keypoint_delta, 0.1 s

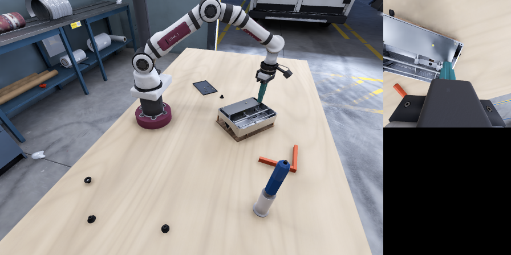R 316 490 751, 0 100 0, 74 0 68, 0. Camera 591, 0 66 75, 100 0 0

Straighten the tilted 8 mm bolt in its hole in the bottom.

R500505500
